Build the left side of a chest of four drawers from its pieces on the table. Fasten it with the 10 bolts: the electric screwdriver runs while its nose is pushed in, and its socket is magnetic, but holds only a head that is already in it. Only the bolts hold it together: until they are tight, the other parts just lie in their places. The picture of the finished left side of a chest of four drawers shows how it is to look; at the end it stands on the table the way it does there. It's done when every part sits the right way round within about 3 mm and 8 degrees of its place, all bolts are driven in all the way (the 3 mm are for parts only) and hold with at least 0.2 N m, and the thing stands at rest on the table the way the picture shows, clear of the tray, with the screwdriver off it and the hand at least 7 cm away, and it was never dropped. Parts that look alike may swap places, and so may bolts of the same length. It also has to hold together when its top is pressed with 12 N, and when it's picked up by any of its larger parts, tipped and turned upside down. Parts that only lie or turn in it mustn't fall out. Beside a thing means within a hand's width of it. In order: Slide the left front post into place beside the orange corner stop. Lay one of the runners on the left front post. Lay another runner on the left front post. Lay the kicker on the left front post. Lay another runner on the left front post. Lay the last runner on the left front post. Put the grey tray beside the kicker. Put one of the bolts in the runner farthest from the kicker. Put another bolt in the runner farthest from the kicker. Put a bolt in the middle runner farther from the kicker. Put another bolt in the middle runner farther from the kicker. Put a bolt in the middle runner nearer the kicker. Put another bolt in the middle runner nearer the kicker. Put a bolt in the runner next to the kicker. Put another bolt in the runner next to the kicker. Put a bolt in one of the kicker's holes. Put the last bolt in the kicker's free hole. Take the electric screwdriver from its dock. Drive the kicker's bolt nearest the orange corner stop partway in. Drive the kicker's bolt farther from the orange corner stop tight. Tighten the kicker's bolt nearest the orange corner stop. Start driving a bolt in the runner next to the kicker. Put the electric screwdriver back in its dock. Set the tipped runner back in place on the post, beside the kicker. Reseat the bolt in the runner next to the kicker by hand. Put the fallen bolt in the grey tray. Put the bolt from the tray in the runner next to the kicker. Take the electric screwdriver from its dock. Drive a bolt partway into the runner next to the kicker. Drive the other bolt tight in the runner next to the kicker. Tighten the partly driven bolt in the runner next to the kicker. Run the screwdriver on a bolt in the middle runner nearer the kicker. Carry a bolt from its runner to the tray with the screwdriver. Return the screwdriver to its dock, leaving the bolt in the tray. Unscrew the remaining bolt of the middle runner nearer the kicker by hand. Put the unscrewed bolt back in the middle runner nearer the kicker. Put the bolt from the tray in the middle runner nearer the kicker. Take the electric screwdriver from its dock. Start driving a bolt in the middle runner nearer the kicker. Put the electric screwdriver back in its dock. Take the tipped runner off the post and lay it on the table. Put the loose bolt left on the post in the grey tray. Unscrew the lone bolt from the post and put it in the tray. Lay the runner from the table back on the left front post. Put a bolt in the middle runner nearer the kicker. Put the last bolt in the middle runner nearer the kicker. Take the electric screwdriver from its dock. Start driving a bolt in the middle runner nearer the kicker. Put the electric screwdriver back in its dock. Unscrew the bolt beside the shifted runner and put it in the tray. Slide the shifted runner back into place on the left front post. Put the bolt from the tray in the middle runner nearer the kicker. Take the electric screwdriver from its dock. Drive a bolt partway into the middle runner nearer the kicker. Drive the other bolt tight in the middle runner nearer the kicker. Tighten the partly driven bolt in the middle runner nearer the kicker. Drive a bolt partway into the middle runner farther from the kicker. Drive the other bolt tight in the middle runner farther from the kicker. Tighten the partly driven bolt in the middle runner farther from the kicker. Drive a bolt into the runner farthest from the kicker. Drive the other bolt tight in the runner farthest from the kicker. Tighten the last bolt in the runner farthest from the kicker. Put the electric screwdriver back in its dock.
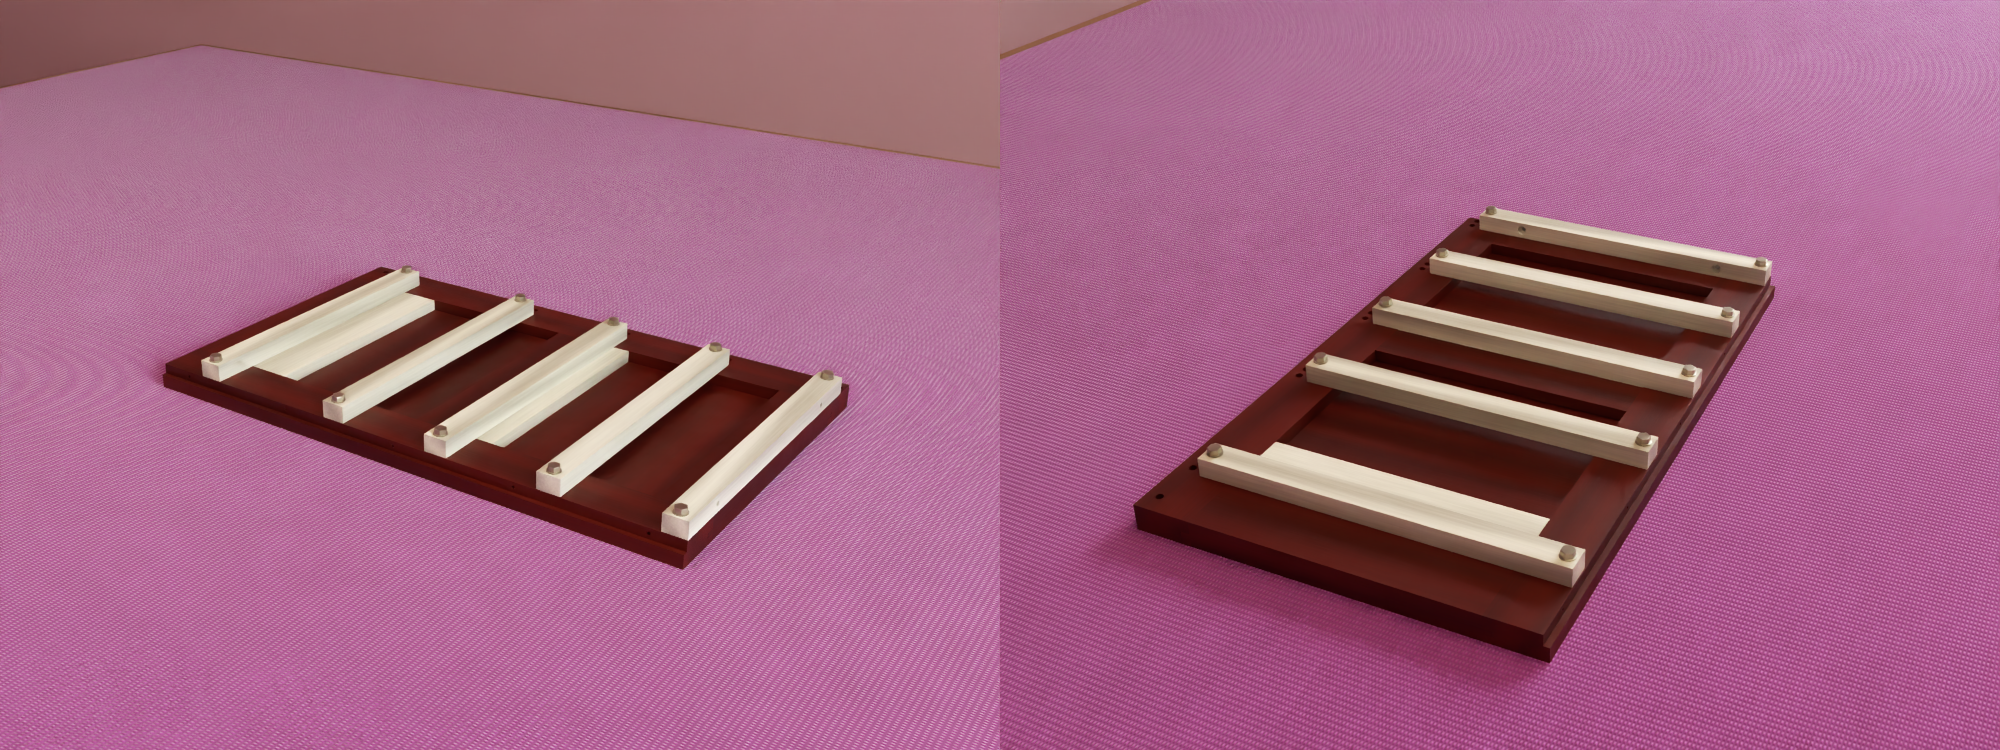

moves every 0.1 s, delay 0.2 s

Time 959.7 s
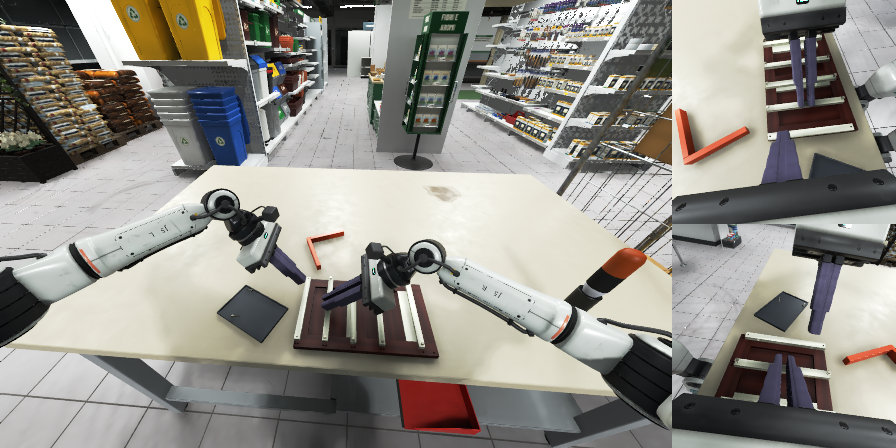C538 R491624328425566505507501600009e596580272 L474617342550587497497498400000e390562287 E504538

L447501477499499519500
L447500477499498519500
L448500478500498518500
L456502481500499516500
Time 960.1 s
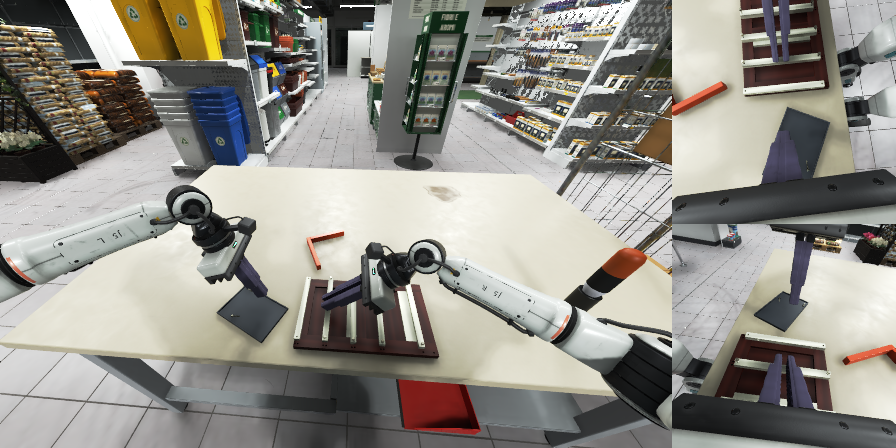C538 R491624328425566505507501600009e596580272 L451618332525597499500499400000e380555279 E504538

L466506486500499512500
L480511492499499508500
L492513496
L498510499
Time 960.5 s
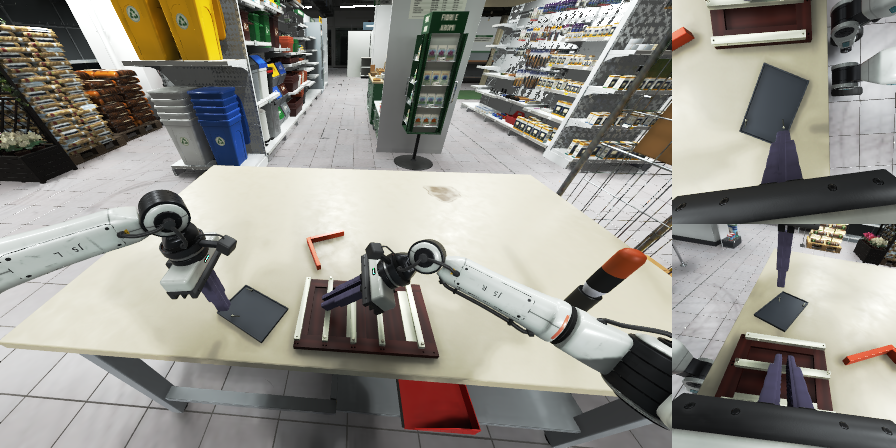C538 R491624328425566505507501600009e596580273 L433619324502600500503500400000e374552272 E504538

hold
hold
hold
hold
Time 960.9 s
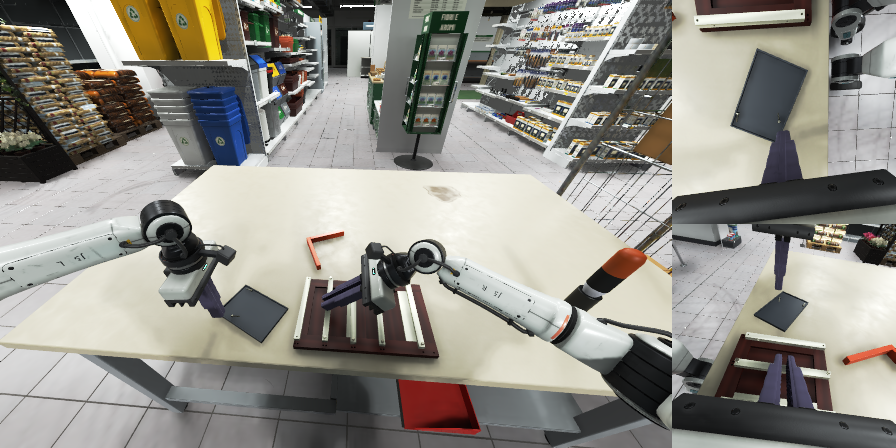C538 R491624328425566505507501600009e596580272 L430623323499600499503499400000e374553272 E504538

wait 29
L504502500
L510504500
L514505500
L514506500
L509506500
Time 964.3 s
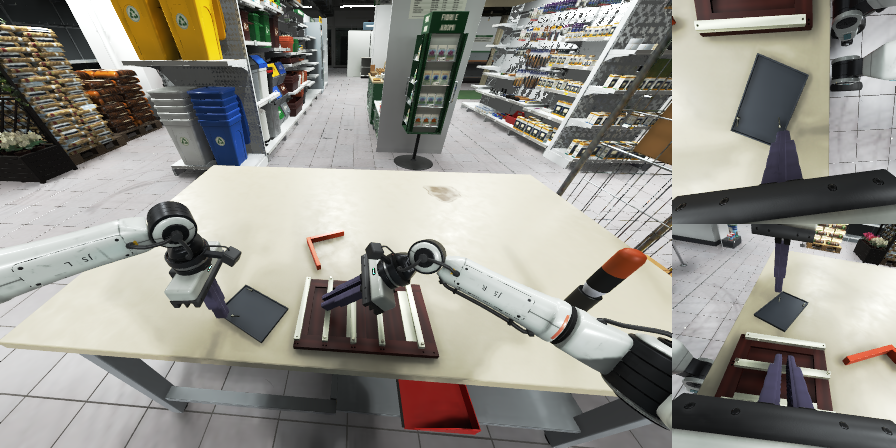C538 R491624328425566505507501600009e596580272 L433624323499600499503499400000e375553273 E504538

L504506501
L501505501
L500505500
L499504500
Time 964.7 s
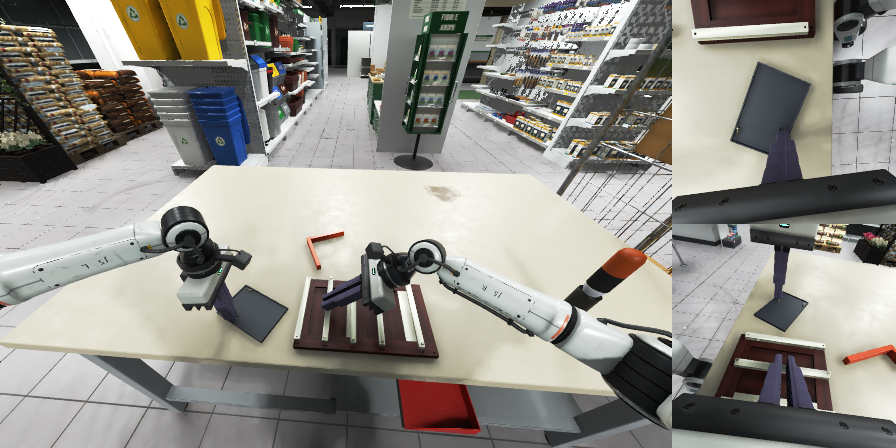C538 R491624328425566505507501600009e596580272 L437626323499600499503499400000e377555276 E504538

hold
L500503502
L500503505500500500500
L500504508
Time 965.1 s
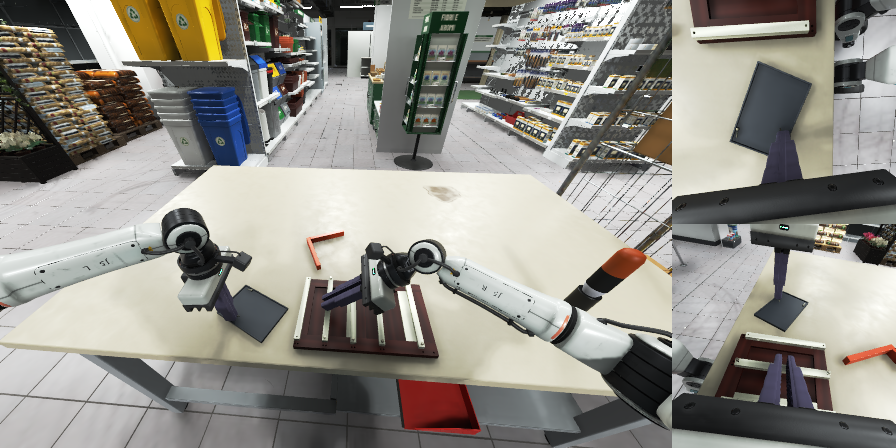C537 R491624328425566505507501600009e596580273 L437627324499600500503500400000e377555276 E504538

L499504509
L499504509
L499503509
L499503506
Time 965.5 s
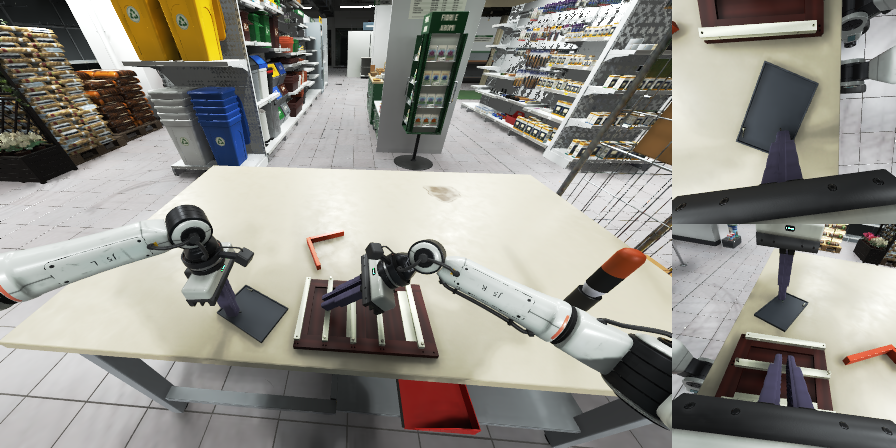C537 R491624328425566505507501600009e596580273 L437627327499600500503500400000e378556277 E504538

hold
L499501500
L499499500
L497496500
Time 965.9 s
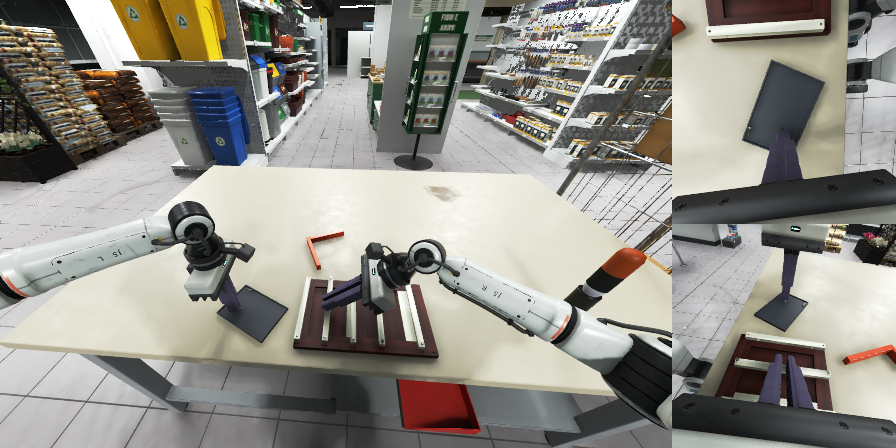C538 R491624328425566505507501600009e596580273 L437627329499600500503500400000e379556278 E504538

L495493500
L489492500
L483493499
L486495499
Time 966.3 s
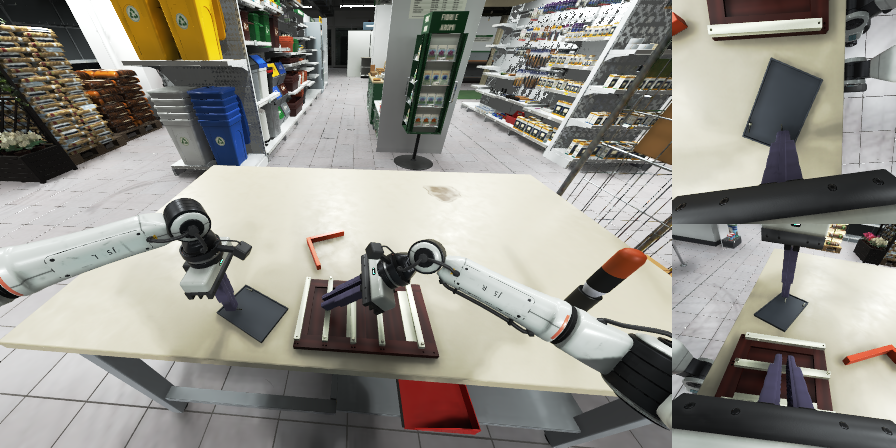C538 R491624328425566505507501600009e596580272 L435625329499600500503500400000e378555277 E504538

hold
hold
hold
hold
hold
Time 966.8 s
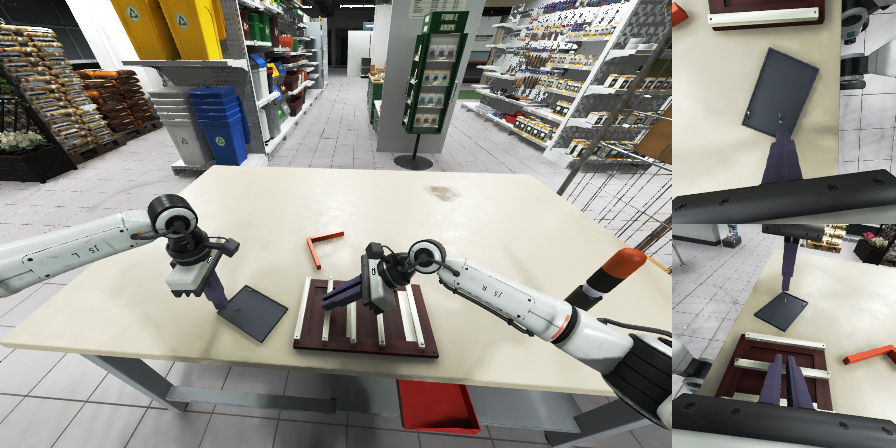C538 R491624328425566505507501600009e596580272 L431623329499600500503500400000e376554275 E504538

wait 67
R501502500 L499499500
R501496500 L499492501
R500488499 L500483501500499500514
R492483500 L501481500500495499511
R482485501 L501485499499490498500
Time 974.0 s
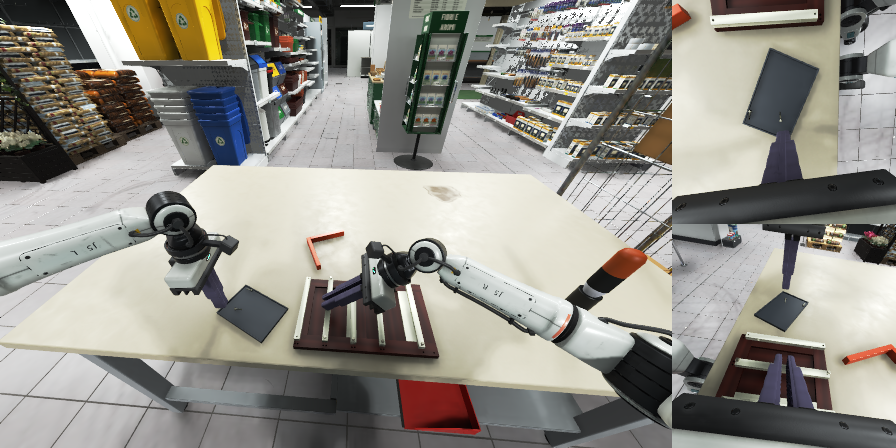C538 R492623327425566505507501600009e596579272 L430621329499600500503500400000e376553274 E504538

R471494502 L501491500498486497500
R466503503 L502497501498483496500
R473508501 L501500500499482496500e497497497
R484510501 L501501499499482496500
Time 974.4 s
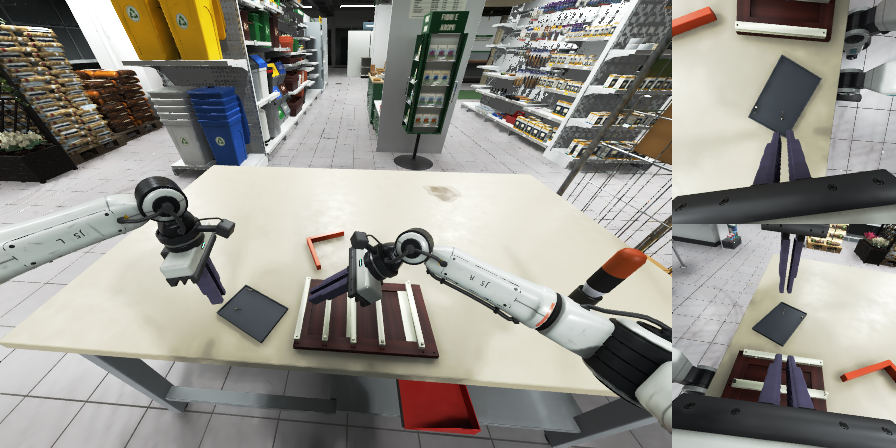C538 R482618328425566504507501600009e592577277 L431615329503600498520498402011e375551274 E504538

R494510501 L502500499498482496500
R498510500 L503501500498481496500
R500508500 L502501501498481496500
R500504500 L502500500498482496500
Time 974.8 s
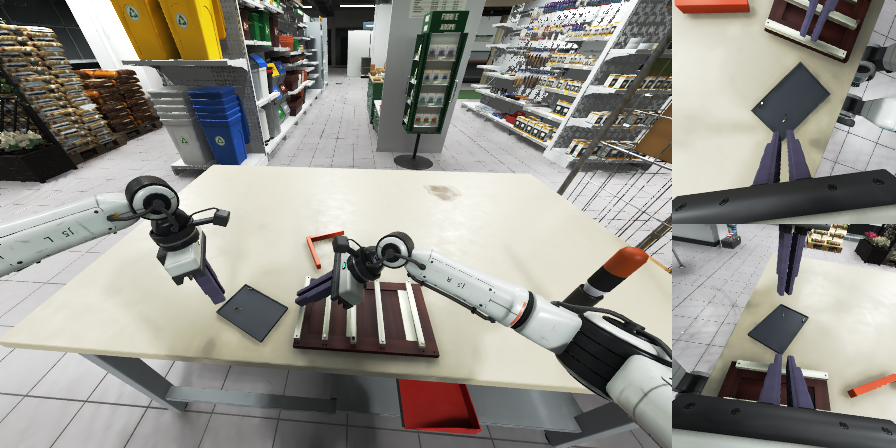C538 R476622329425566505507501600009e585579279 L431614329509600497546493411011e374550273 E504538

R500503500 L501500500497482496500
L502500500497482496500
R501503500 L502500500497482496500
L502501500497482497500
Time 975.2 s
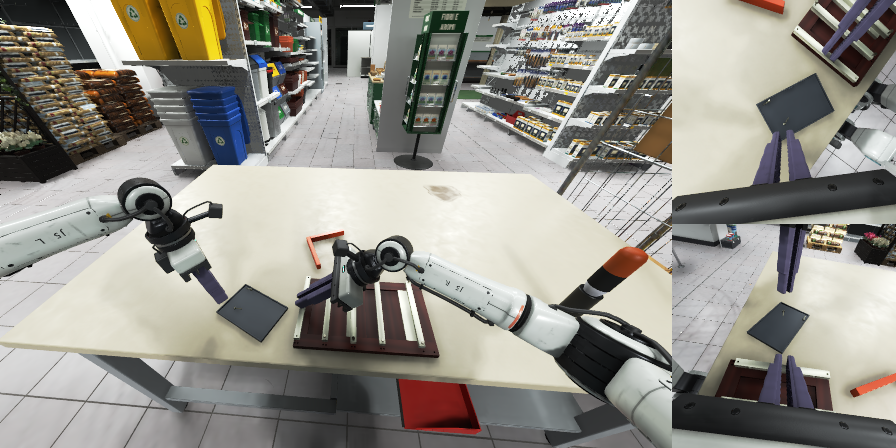C538 R476623329425566505507501600009e585580279 L431614330516599497568487428011e373550271 E504538

L501501501496482497500
L501500501496483496500
L501500501496483496500
L502501500496482496500
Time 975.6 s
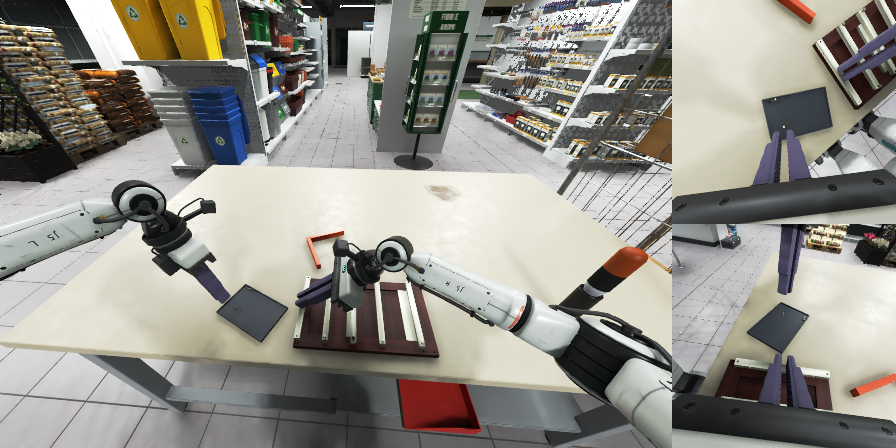C538 R476623329425566505507501600009e585580279 L431615330522598497584480450011e372551269 E504538

L502501500495482496500
L502500500495483496500
L502500500495483496500
L501500501494483496500
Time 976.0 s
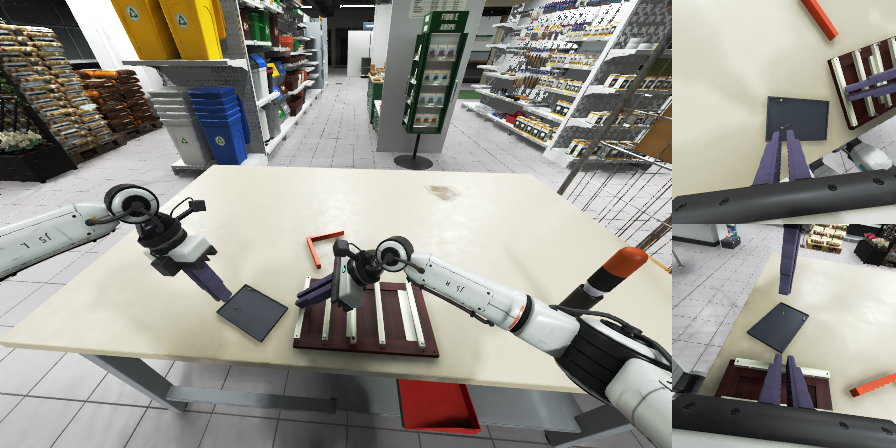C538 R476623329425566505507501600009e585580279 L431615330528596497593472476011e371551268 E504538

L501501501494483496500
L502501500494483496500
L502501500494483496500
L502501501493483496500
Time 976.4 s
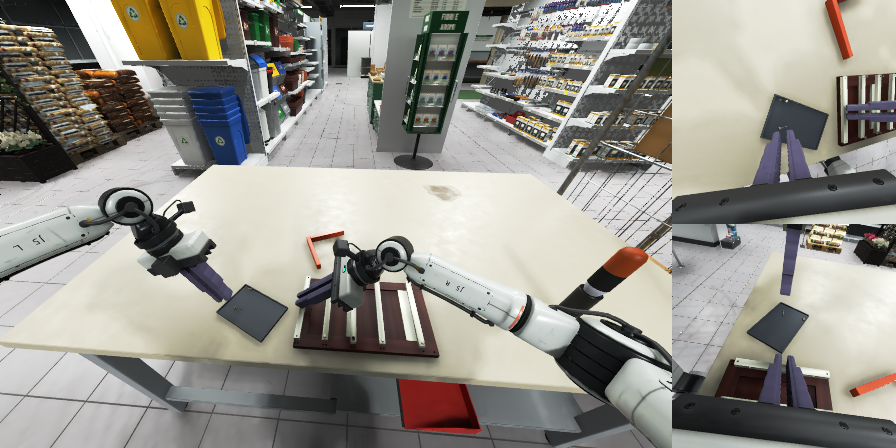C538 R476623329425566505507501600009e585580279 L432615330535594497594465504011e370552266 E504538

L501501500493483497500
L501501500493483497500e498497497
L501501500492483496500
L502501500492484496500
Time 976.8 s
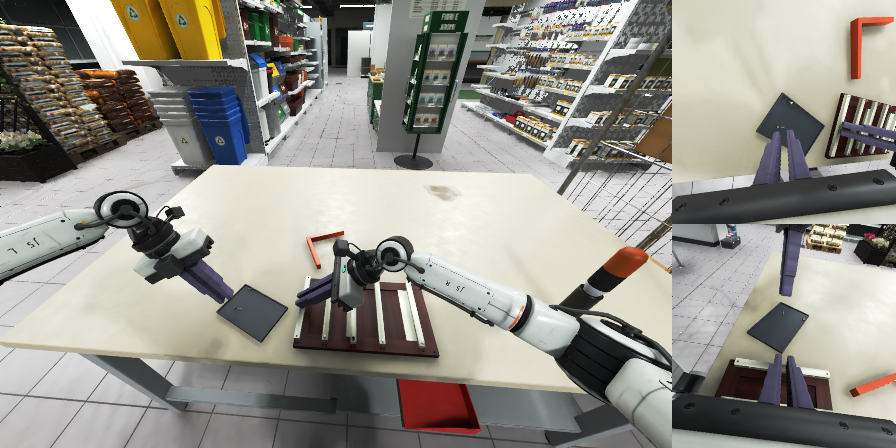C538 R476623329425566505507501600009e585580279 L432616329541591497587462531011e369552265 E504538

L502501500492484496500
L502501500492484496500
L501501500492484496500
L501501501491484496500
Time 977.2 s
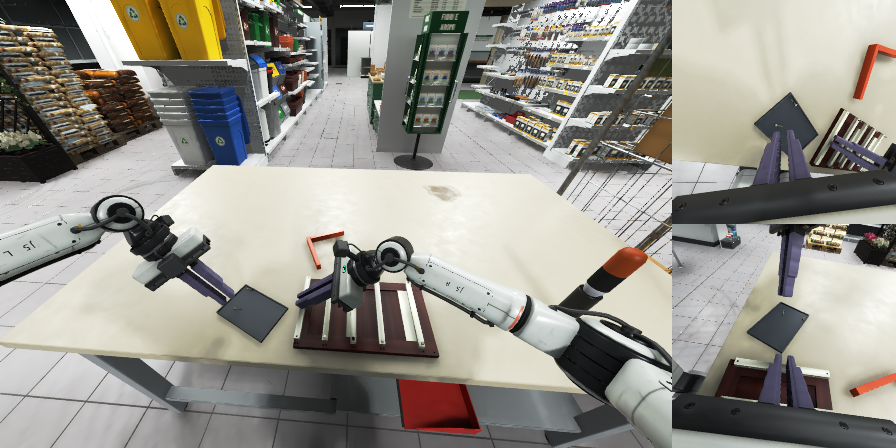C538 R476624329425566505507501600009e585580279 L432617329547588497574463556011e368552263 E504538

L501501501491484496500
L502501500491484496500
L501501500490484496500
L502500500490485496500
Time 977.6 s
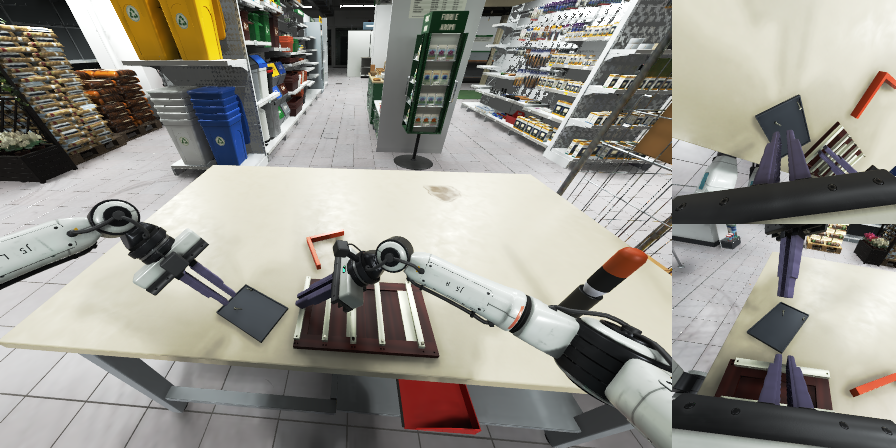C538 R476624329425566505507501600009e585580279 L433617329553585497555468577011e368552262 E504538

L502501500490485496500
L501501501490485497500
L501501501490485496500
L502501501490485496500
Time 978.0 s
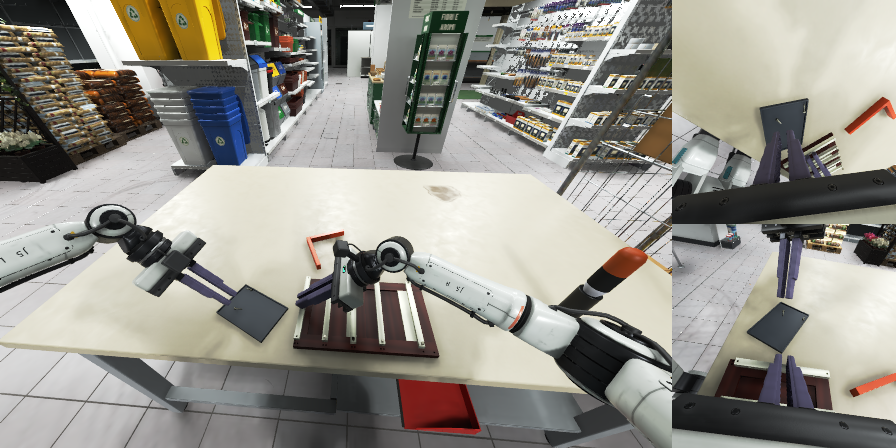C538 R476624329425566505507501600009e585580279 L433618328558581497533479592011e367553261 E504538

L502502500489485496500
L501502500489486496500
L501504501491488497500
L501507501494491498500
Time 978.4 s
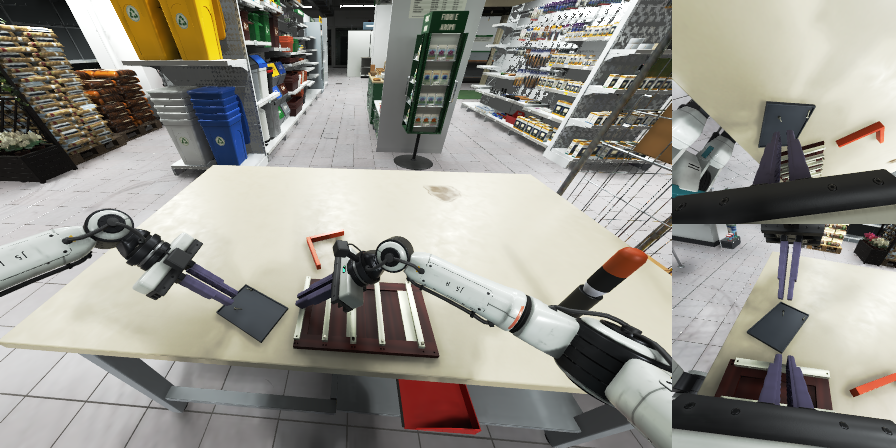C538 R476624329425566505507501600009e585580279 L434618328563578498511494599011e367553261 E504538

L500511500497495498500
L499513499499498499500
L500509500
hold
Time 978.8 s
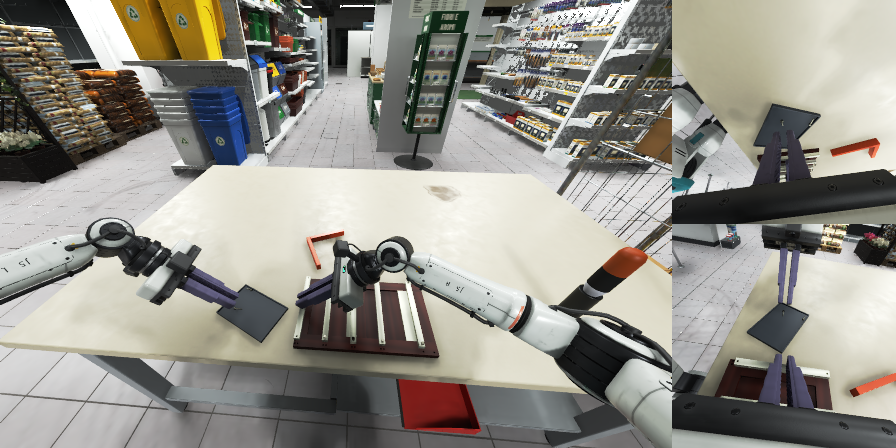C538 R476624329425566505507501600009e585580279 L434622328566575500499501600011e367554260 E504538

hold
hold
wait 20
L500503500
L501507500500499500500
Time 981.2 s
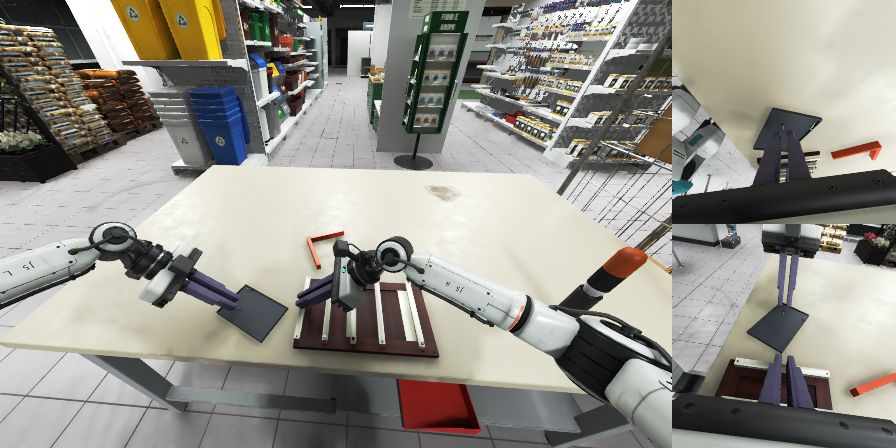C538 R476624329425566505507501600009e585580279 L434623328566575500499501600011e367555260 E504538

L501508500
L501507500
L500505500
L500504500
